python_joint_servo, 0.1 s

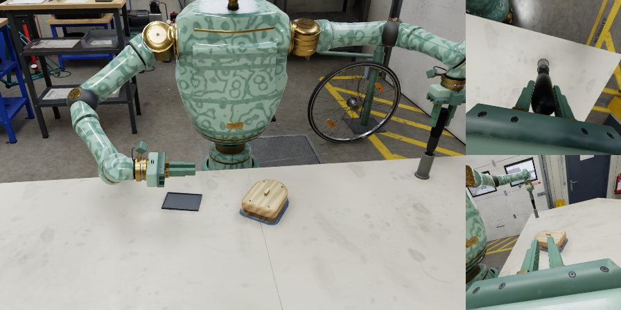R joints 47 56 -63 90 -40 69 -127, 453 -160 149, 0 100 -7, 100 0 0, 17. L joints 82 95 -73 86 127 -109 26, 359 628 208, 0 0 -100, 0 100 0, 35. Torso joints 290. Camera 1355 -145 756, -84 10 -53, 11 99 0
right.servo_j([0.827, 0.983, -1.100, 1.576, -0.706, 1.207, -2.217])
right.gripper.move(0.017)
left.servo_j([1.433, 1.664, -1.281, 1.505, 2.211, -1.901, 0.454])
left.gripper.move(0.035)
torso.move(0.290)

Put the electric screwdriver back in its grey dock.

right.servo_j([0.826, 0.983, -1.100, 1.576, -0.706, 1.208, -2.219])
left.servo_j([1.421, 1.663, -1.294, 1.509, 2.196, -1.867, 0.441])
left.gripper.move(0.025)
